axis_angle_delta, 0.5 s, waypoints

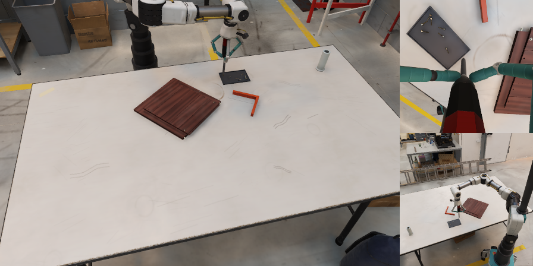R 579 -188 890, -5 -3 -100, -63 -77 5, 17, tips 0 -16 166, 10 6 166, -15 9 167. Base. Camera 903 -1390 1783, -23 61 -76, 93 36 1

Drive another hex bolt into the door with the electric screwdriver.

position: -4.8 -11.1 0.0; rotation: -0.26 -0.97 0.00 10.6; gripper: 0.2; thumb: 0.0 1.4 -0.8; index: -0.3 0.0 -0.2; middle: 1.3 -1.6 -1.2
base: 0.0 0.0 0.0
